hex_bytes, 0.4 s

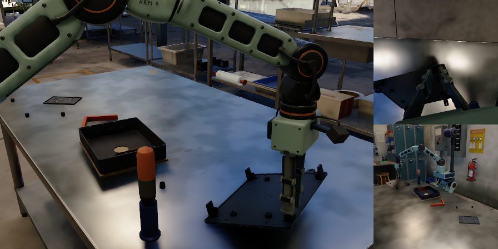R 206 413 596, 3 100 -4, -58 -1 -81, 21. Base. Camera 532, 0 38 92, 100 1 0

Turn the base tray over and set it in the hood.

62A7E25A3801863807E3E800800800
